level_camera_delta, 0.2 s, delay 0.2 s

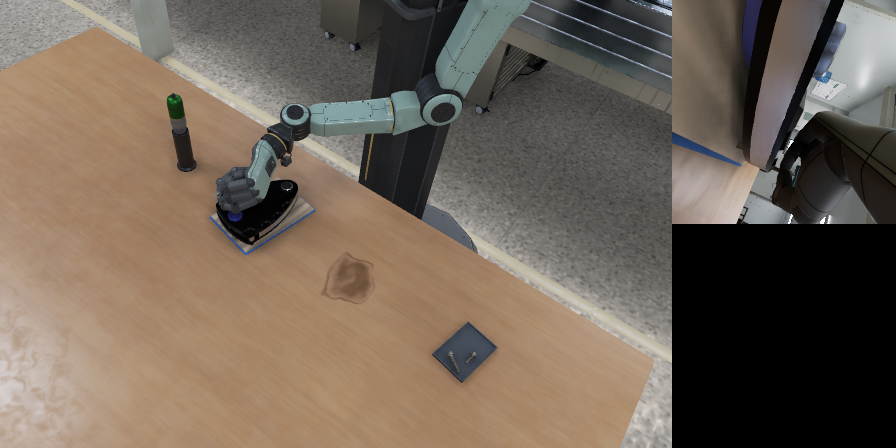R -205 932 823, -92 29 -28, 28 -5 -96, 0, tips 22 46 128, 25 63 130, 8 54 76, -14 52 68. Base. Camera 998, 6 77 63, 100 -7 0

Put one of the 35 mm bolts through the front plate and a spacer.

R502502500499500505500t500505498i501494495r500500500 B500500500
